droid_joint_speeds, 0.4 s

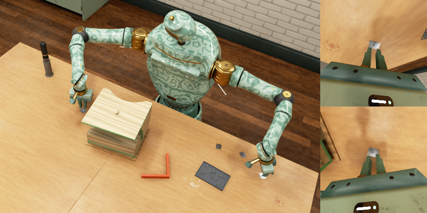R joints 109 69 -102 108 -122 100 -13, 495 -370 35, -4 -2 -100, 35 -94 1, 14. L joints 104 92 -98 96 -139 108 -89, 396 612 33, -14 24 -96, -86 -51 0, 14. Torso joints 174. Camera 1436 442 1442, -61 -24 -75, -45 89 8

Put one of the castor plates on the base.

[0.00, 0.00, 0.00, 0.00, 0.00, 0.00, 0.00, 0.87, -0.04, -0.01, -0.03, -0.02, 0.04, -0.10, 0.04, 0.87, 0.000]
